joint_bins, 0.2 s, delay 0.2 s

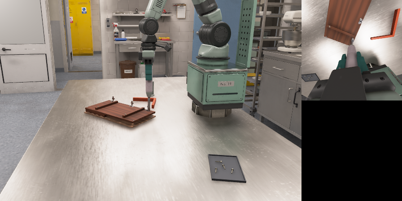R joints -9 23 1 135 -1 23 24, 325 26 194, -2 0 -100, -24 -97 0, 32. Camera 513 1210 443, -16 -94 -29, -99 16 0

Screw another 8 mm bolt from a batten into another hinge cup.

128 126 128 128 128 130 128 1
